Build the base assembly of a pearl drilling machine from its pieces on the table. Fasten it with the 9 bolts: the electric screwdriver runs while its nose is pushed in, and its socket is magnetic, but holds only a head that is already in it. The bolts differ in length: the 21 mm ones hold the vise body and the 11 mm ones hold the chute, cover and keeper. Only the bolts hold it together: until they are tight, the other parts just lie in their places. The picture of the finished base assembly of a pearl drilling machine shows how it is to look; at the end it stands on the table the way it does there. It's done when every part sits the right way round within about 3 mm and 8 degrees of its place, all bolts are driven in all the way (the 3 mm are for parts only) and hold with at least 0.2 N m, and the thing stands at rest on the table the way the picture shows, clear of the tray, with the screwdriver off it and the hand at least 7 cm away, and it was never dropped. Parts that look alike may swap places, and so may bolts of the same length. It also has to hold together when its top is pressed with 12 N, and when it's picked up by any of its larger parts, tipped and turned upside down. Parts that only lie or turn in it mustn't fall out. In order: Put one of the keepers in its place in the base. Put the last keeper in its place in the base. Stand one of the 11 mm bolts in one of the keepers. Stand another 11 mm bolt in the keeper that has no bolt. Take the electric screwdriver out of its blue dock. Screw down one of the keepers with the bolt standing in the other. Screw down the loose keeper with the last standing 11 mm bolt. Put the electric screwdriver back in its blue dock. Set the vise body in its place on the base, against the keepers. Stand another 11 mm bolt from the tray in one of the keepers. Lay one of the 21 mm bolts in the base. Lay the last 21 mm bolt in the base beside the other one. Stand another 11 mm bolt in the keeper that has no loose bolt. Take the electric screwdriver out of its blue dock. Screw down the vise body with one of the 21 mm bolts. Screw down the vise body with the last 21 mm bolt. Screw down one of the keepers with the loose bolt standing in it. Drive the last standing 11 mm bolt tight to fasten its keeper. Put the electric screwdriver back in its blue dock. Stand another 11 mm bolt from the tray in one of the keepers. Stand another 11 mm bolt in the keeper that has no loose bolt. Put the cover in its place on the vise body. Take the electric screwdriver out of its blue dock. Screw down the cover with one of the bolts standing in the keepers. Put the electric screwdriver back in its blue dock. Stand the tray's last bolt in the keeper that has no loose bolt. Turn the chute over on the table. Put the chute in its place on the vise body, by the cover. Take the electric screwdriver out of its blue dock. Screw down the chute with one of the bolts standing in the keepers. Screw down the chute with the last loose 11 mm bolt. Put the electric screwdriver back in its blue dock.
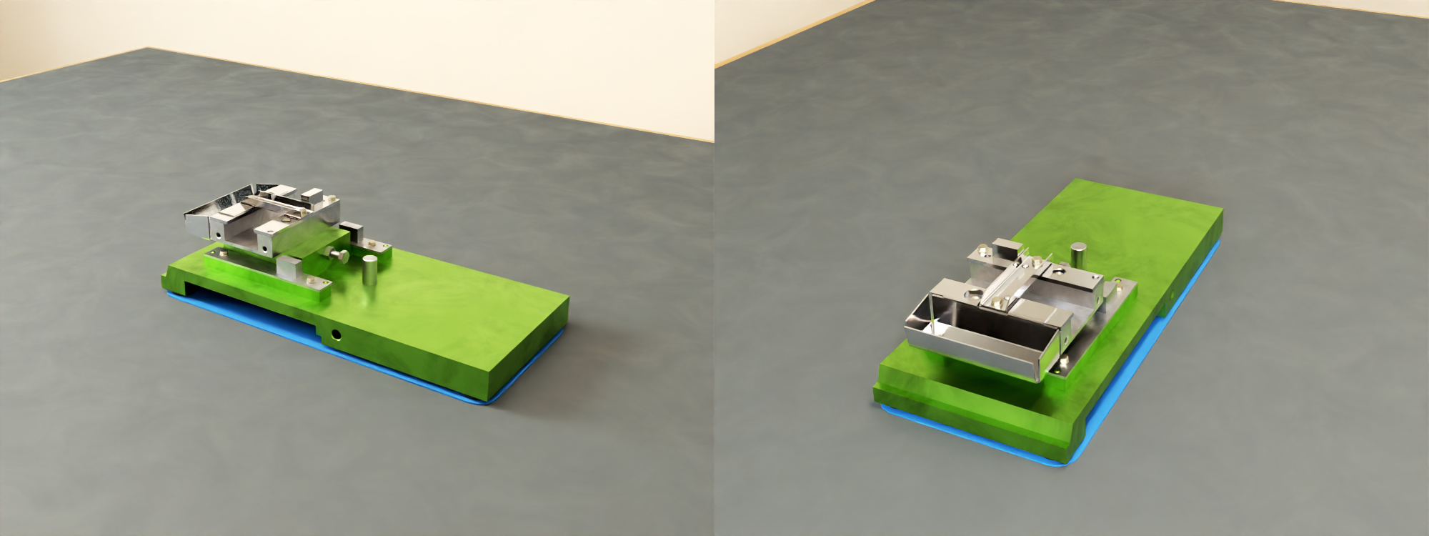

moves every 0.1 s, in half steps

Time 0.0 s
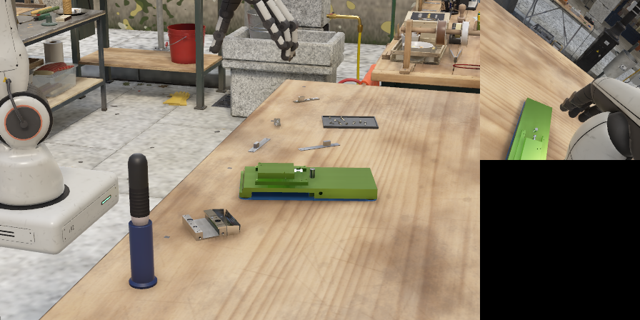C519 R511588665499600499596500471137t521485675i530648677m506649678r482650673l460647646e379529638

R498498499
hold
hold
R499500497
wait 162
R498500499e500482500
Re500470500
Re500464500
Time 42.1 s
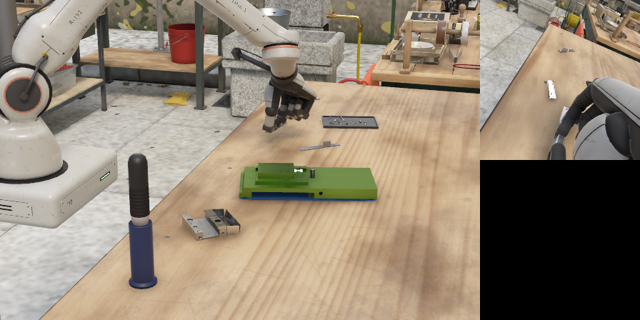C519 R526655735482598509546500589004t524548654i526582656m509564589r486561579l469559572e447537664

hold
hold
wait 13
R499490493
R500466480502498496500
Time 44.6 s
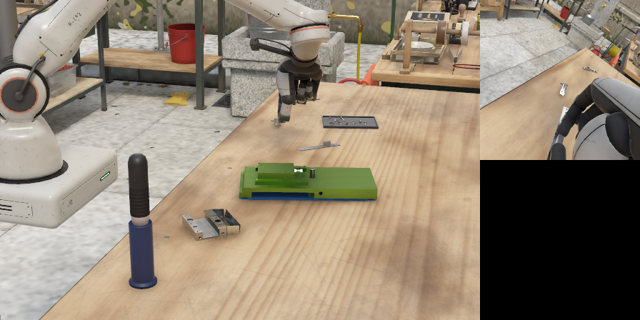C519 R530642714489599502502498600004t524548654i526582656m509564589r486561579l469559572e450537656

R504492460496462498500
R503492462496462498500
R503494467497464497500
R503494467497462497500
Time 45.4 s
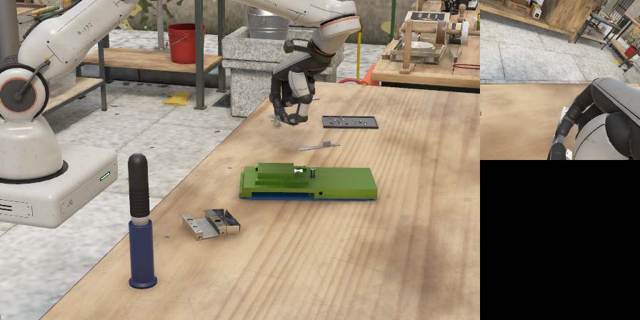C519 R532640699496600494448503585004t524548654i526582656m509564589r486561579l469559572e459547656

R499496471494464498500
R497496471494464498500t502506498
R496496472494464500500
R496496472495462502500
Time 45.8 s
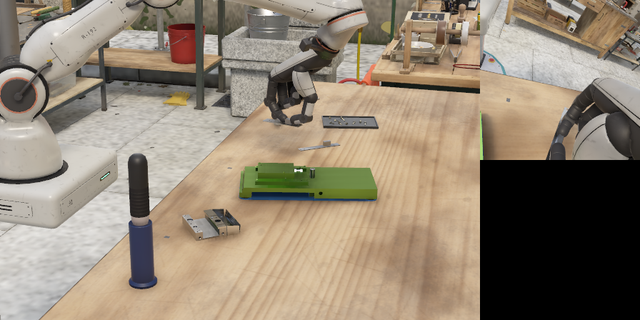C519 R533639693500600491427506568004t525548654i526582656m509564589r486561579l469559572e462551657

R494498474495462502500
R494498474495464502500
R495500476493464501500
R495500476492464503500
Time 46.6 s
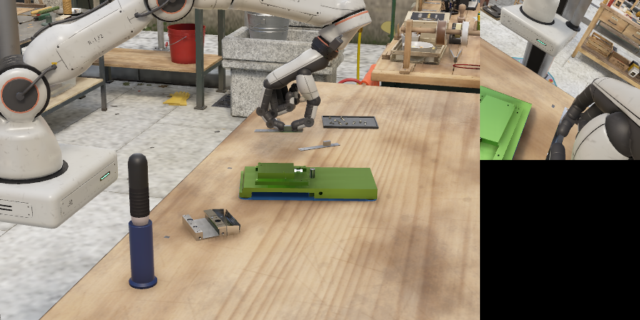C519 R531640681501599484402504518004t525548654i526582656m509564589r486561579l469559572e466559663

R488510467493470512500t500507497
R486518466494480510500
R488522471494492508500
R491510485
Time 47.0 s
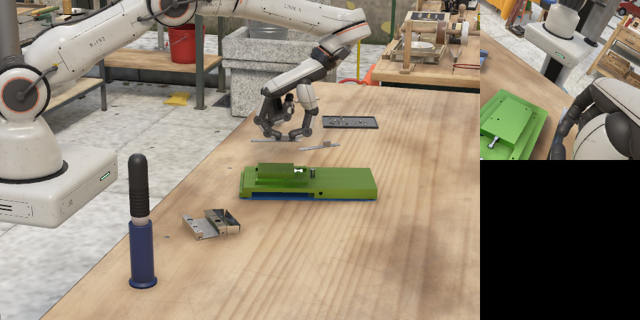C519 R529644675497598481400498506004t524548654i526582656m509564589r486561579l469559572e467562664

R494502493499500502500
hold
Rt501506498
hold
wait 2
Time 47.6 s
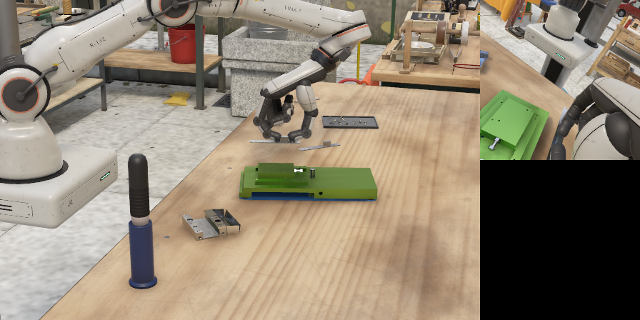C519 R528644675496598480400497506004t525548654i526582656m509564589r486561579l469559572e467562663

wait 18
R499498497
R503500482
R507504464
R510512454
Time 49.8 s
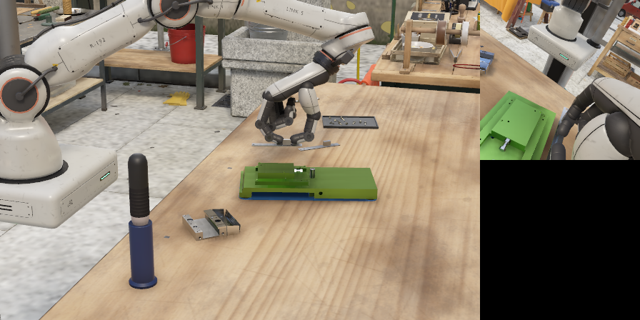C519 R530645671496598480400497506004t525548654i526582656m509564589r486561579l469559572e468562662

R513518460
R512522466
R508524475501498498500
R502524486
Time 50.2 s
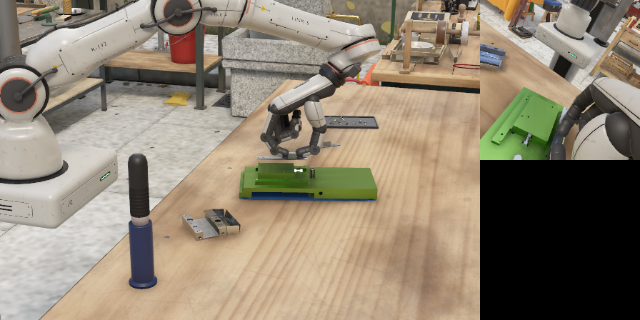C519 R532651663496598481400497505004t525548654i526582656m509564589r486561579l469559572e470565659

R498518495
R498510499
hold
hold
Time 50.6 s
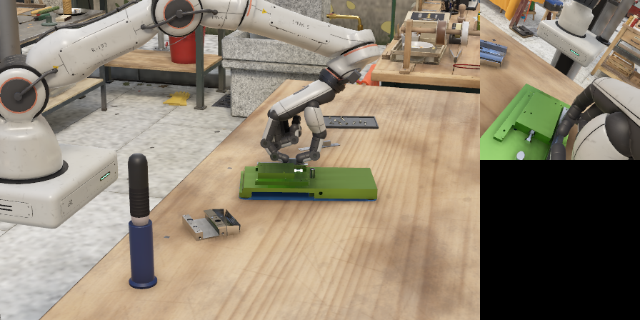C519 R532653663497598481400497505004t525548654i526582656m509564589r486561579l469559572e470566659

hold
hold
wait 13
R495498496
R493500495
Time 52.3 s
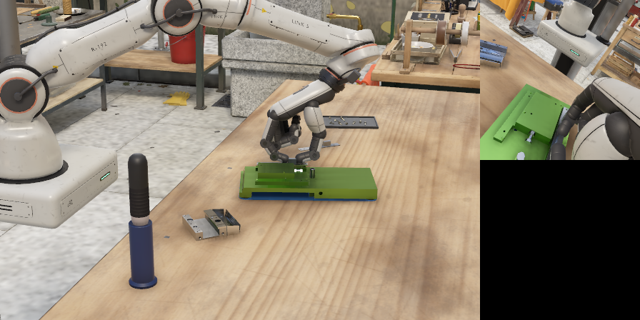C519 R532653663497598481400498505004t525548654i526582656m509564589r486561579l469559572e470565659

R495502496
R497502497
R497502497
R496502498
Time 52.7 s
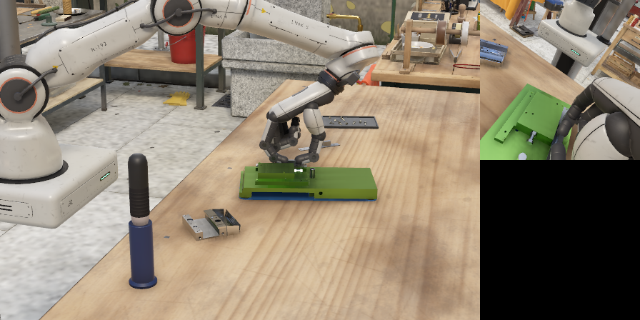C519 R532654662497598481400498505004t525548654i526582656m509564589r486561579l469559572e470565658

R498504499
R498498499
hold
hold
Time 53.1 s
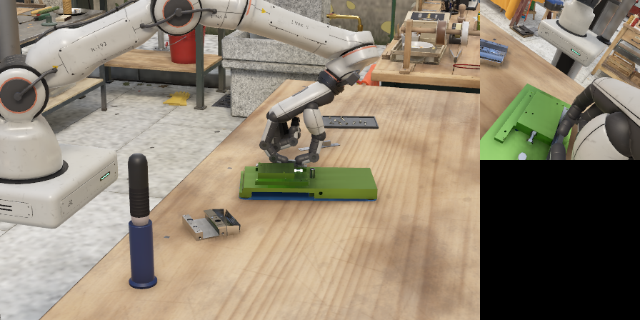C519 R532654662497598481400498505004t525548654i526582656m509564589r486561579l469559572e470565658

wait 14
R496498498
R496498498500498500500
R497498497500496500500
R497500497
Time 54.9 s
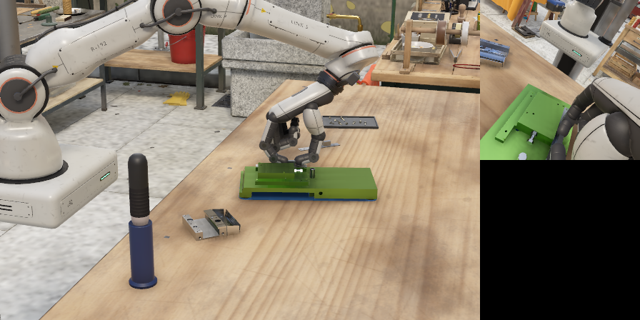C519 R532654662497598481400498503004t525548654i526582656m509564589r486561579l469559572e470565658

R499500497
hold
R502498496
R503500497
hold
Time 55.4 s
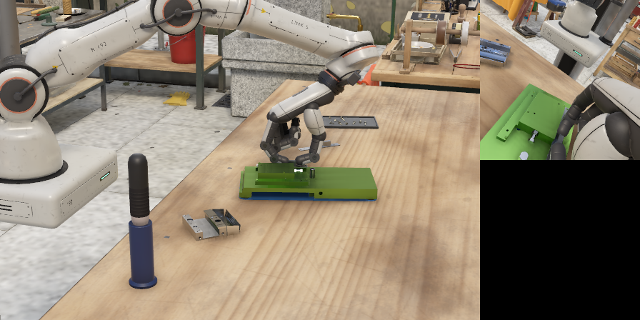C519 R532654662497598481400498503004t525548654i526582656m509564589r486561579l469559572e470566658

R498500499
R496498498
R494498500
R492500499
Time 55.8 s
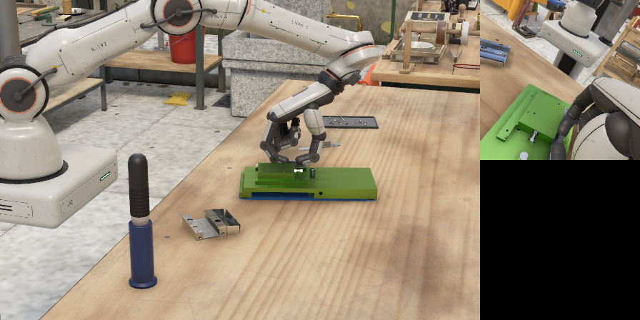C519 R532654662497598481400498503004t525548654i526582656m509564589r486561579l469559572e470565658

hold
R494498498
R494496498
hold
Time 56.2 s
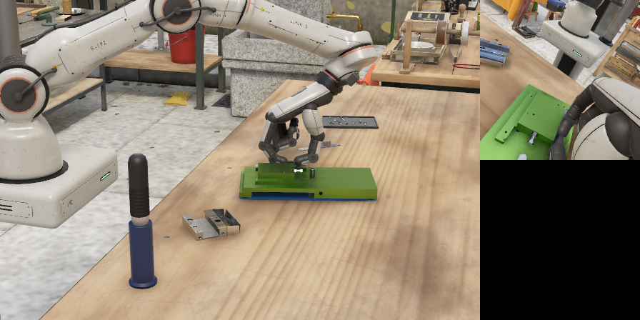C519 R531654662497598481400498503004t525547654i526581656m509564589r486561579l469559572e470564658

R496498498
R498500499
R501500498500502500500
hold
R501498498500502500500
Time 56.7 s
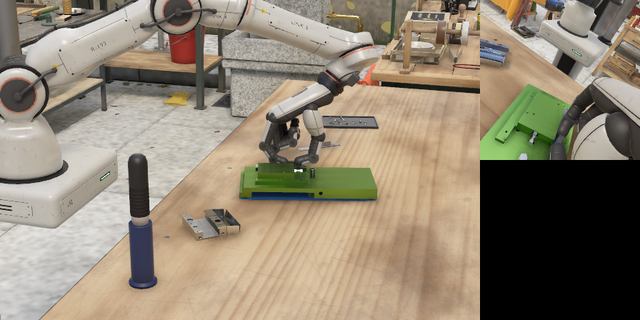C519 R532654662497598481400497504004t525548654i526582656m509564589r486561579l469559572e470565658

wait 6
R498500499t500504499i501495498
Rt500501499i500498499
R498498499t500499500i500501500
Rt500498500i500501500
Rt500498500i500502500
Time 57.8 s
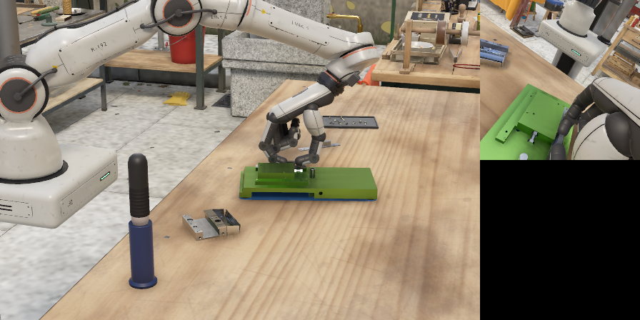C519 R532654662497598481400497505006t524546654i525584657m509564589r486561579l469559572e470565658

Rt500497500i500502500
Rt500494500i499508499m500499503r500499502l500499502
Rt500492502i499510499m500499508r500499505l500498505
Rt500492502i499507500m500499508r500498505l500498504
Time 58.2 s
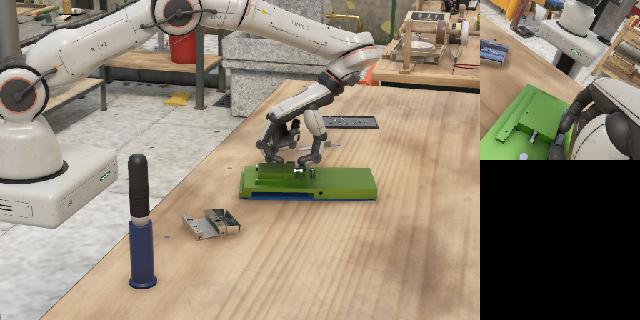C519 R532654662497598481400497505016t525541654i524593656m509563595r486559583l469558576e470565658

Rt499494502m499500509r500498509l501498507
Rt499495501m499499508r500499506l501500505
Rt499496500i500499500m500499506r500500505l501500504
Rm500500503r500500503l500500502
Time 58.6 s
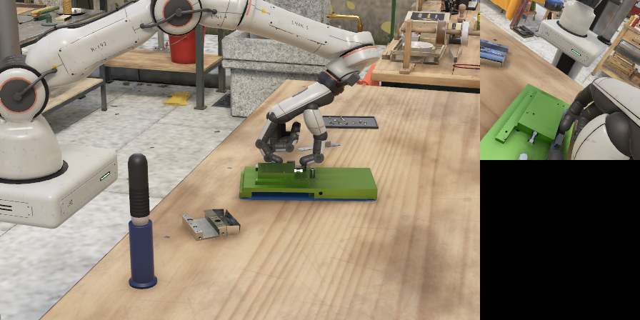C519 R532654662497598481400497505020t524536654i524594656m509562604r486558591l469557581e470565658

Rm500500502r500500503l500500502
Rt500499501r500499502l500500502
Rt500500501r500499502l501499502
hold
Rt500501501
hold
Rt500501501
Rt500501501
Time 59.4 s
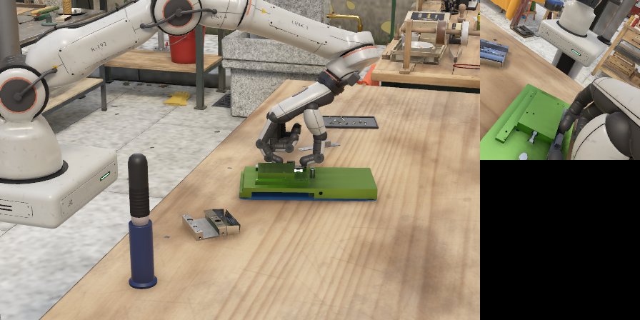C519 R532654662497598481400498505019t524537655i524594656m509561605r486557594l470556584e470565658

R497482503
R495460511t500501500
R491450522t500502499
R485458531
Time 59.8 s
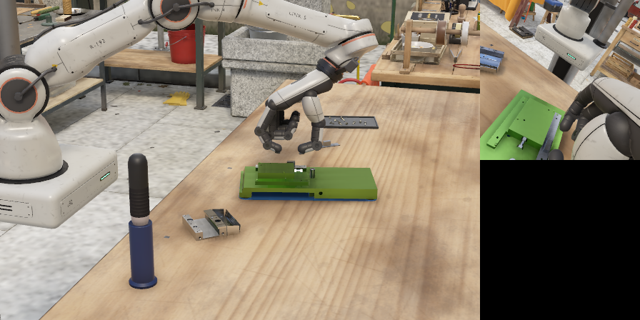C519 R531647666497598481400498505018t524539655i524594656m509561605r486557594l470556584e469563659

R485470535
R487480536
R491488522
R494494508
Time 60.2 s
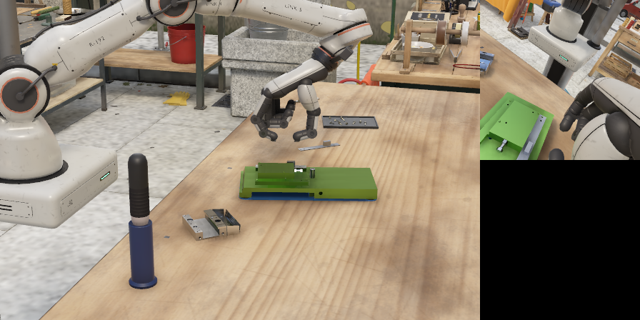C519 R529643672497598480400498505017t524539655i524594656m509561605r486557594l470556584e467561662

R496498500
hold
hold
hold
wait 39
